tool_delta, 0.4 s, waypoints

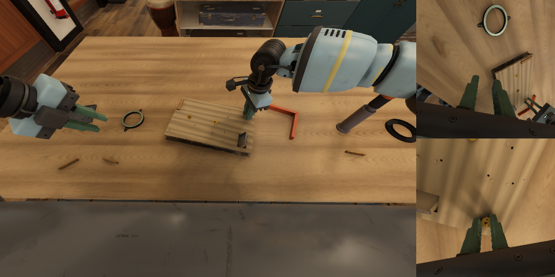R 148 420 358, -2 100 -1, -28 0 96, 16. L -282 297 225, 32 89 32, 62 -45 64, 24. Base. Camera 472, 0 86 51, 100 0 0

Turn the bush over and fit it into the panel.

R499500502500500500485 L500500500
